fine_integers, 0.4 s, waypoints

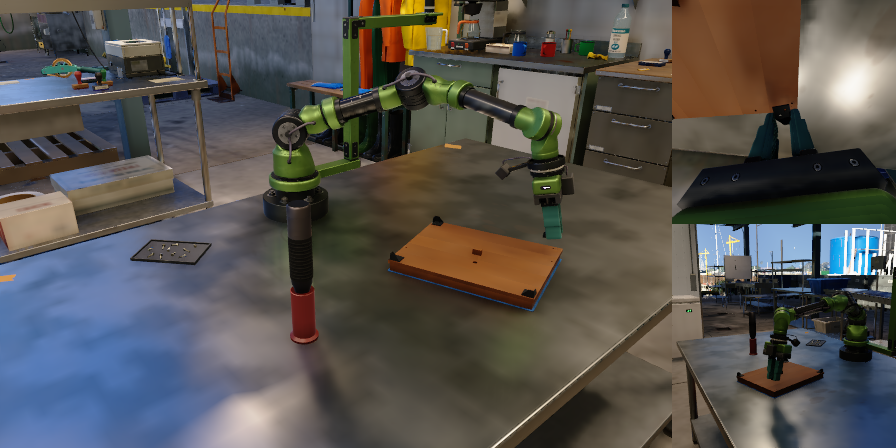R 583 237 73, 22 10 -97, -43 90 -1, 21. Camera 1079 -730 534, -71 57 -40, 63 78 -2
58340,23726,7333,-6405,28304,690,2067

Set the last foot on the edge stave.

59419,25218,4643,-4584,28580,482,0
